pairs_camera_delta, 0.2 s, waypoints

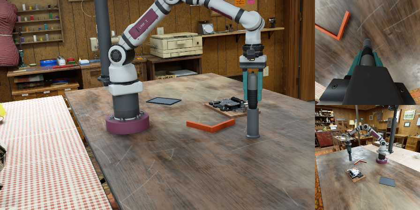R 318 -27 1270, 5 97 24, 92 5 -40, 32. Camera 450, -7 -97 -25

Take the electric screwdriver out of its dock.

position x=+0 y=-12 z=-2 rotation rx=+0.0 ry=+0.0 rz=+0.1 grip=-32
